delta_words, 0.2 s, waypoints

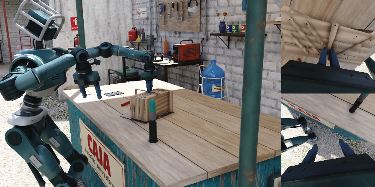R -235 325 1303, 13 94 31, 91 1 -41, 70. L 43 429 1816, 0 100 0, -68 0 -74, 11. Base. Camera 599, -1 24 97, 100 3 0

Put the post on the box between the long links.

R right 0 L down 6 tipaway 0 close 11 B500500500
